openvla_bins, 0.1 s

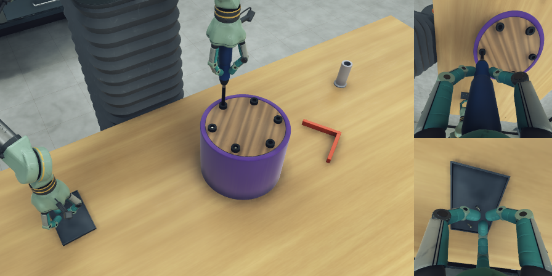R -404 216 1059, -1 65 76, -96 20 -18, 11, tips 0 -14 132, 12 7 133, -12 7 132. L 45 -183 995, -1 66 75, 97 19 -15, 22, tips 0 20 147, 19 -12 147, -13 -7 146. Base. Camera 973, 0 -65 -76

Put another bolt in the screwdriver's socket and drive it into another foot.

128 128 128 128 128 128 20 128 128 128 128 128 128 128 128 128 128 127 128 128 128 128 13 128 128 128 128 128 128 128 128 128 128 128 128
